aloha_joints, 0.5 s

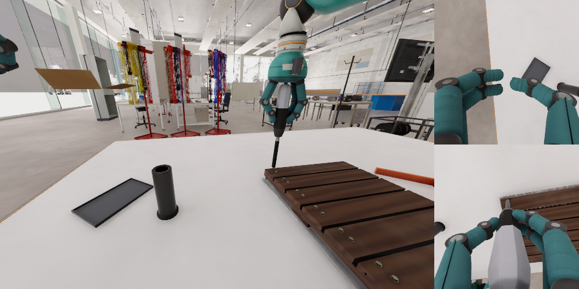R joints 110 60 -86 83 -78 83 -44, 573 -203 197, 3 0 -100, 0 -100 0, 19, tips 0 -18 145, 12 16 146, -12 20 146. L joints 77 95 -41 110 -91 81 -51, 519 373 292, 42 0 -91, 1 -100 0, 8, tips 0 13 129, 12 -12 131, -12 -12 131. Torso joints 441. Base. Head -4 20. Camera 197 -7 260, 94 -7 -34, -8 -100 0
[1.349, 1.657, -0.719, 1.927, -1.591, 1.408, -0.887, 0.07, 0.000, 0.013, 0.129, 0.012, -0.012, 0.131, -0.012, -0.012, 0.131, 1.920, 1.042, -1.503, 1.442, -1.366, 1.441, -0.776, 0.15, 0.000, -0.018, 0.145, 0.012, 0.016, 0.146, -0.012, 0.020, 0.146, 0.441, 0.000, 0.000, 0.000, -0.076, 0.348]

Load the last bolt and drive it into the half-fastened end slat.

[1.350, 1.656, -0.719, 1.926, -1.591, 1.409, -0.887, 0.07, 0.000, 0.013, 0.129, 0.012, -0.012, 0.131, -0.012, -0.012, 0.131, 1.911, 1.039, -1.505, 1.441, -1.372, 1.433, -0.775, 0.05, 0.000, -0.011, 0.142, 0.012, 0.010, 0.144, -0.012, 0.014, 0.144, 0.441, 0.000, 0.000, 0.000, -0.074, 0.348]
